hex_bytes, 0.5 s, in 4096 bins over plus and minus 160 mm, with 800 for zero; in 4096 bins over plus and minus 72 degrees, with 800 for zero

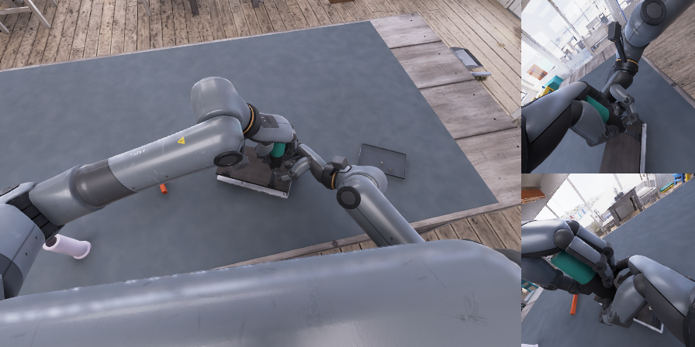R 29 530 296, -93 34 -9, -2 20 98, 14, tips 17 25 107, 26 66 109, 6 45 63, -14 42 56. L 35 485 295, 2 100 0, -92 2 -38, 25, tips 17 -27 123, 25 -68 125, 6 -69 124, -14 -61 121. Base. Camera 690, 0 89 46, 100 0 0

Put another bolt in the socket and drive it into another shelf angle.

800800800800800800FEF800800800800800800800800800800800800800800800800800800E62800800800800800800800800800800800800800800800
